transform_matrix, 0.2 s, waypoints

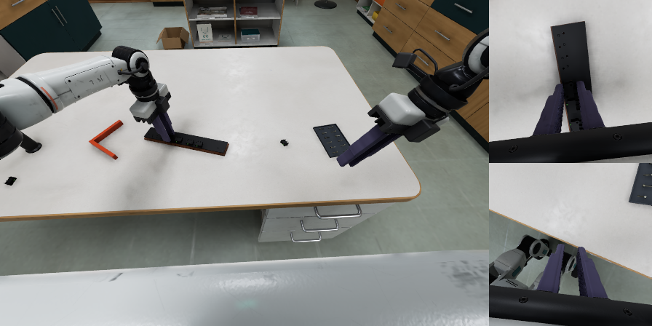R 380 -263 167, 0 33 -94, 17 -93 -33, 22. L 606 245 36, 1 0 -100, 96 -29 1, 22. Base. Camera 141 -4 529, 56 -3 -83, -5 -100 0
right matrix: 0.986 0.168 0.000 0.380 0.159 -0.930 0.330 -0.263 0.055 -0.326 -0.944 0.167; gripper: 0.022
left matrix: 0.292 0.956 0.009 0.606 0.956 -0.292 -0.001 0.245 0.002 0.009 -1.000 0.036; gripper: 0.022
base: 0.000 0.000 0.000

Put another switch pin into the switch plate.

left matrix: 0.300 0.954 0.014 0.606 0.954 -0.300 -0.011 0.245 -0.006 0.017 -1.000 0.032; gripper: 0.000
